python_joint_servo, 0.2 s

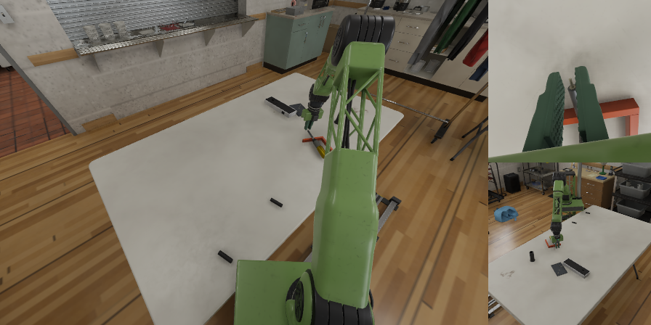R joints 10 53 87 0 41 -26, 958 -166 30, 1 1 -100, 26 -96 0, 14. Torso joints 587. Base. Head 2 48. Camera 19 197 747, 67 2 -74, 3 -100 0
arm.servo_j([0.183, 0.918, 1.514, 0.000, 0.710, -0.458])
arm.gripper.move(0.014)
torso.move(0.587)
base.move(0.000, 0.000, 0.000)
head.move(0.034, 0.836)

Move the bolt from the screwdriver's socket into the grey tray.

arm.servo_j([0.183, 0.923, 1.515, 0.000, 0.704, -0.458])
